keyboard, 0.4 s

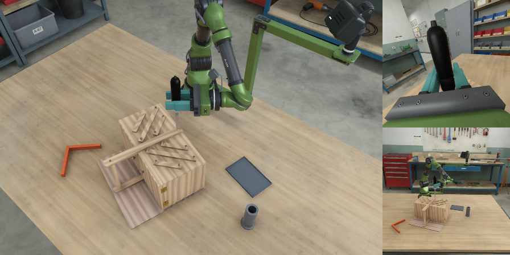R -68 666 684, -100 1 -1, -1 0 100, 34. Camera 1745, 0 76 65, 100 0 0

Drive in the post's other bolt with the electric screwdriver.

> f2 x34
